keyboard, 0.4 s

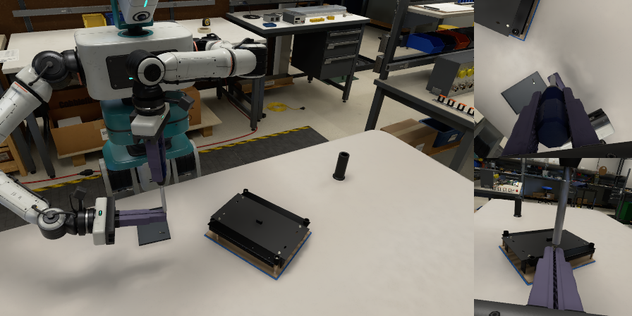R -189 626 632, 95 14 27, 27 0 -96, 2. L -179 480 635, 0 100 0, -8 0 -100, 29. Base. Camera 782, 1 57 82, 100 -2 0

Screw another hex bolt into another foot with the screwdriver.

R> x2 L> f4 q1 x29
